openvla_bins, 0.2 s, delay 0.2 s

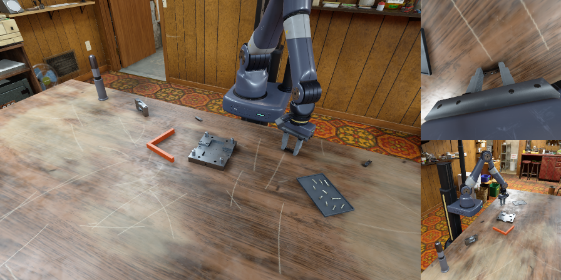R 288 32 872, -2 80 60, -71 -44 55, 37. Base. Camera 1318, 2 -80 -60

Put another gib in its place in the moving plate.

124 122 123 128 126 127 1 128 128 128
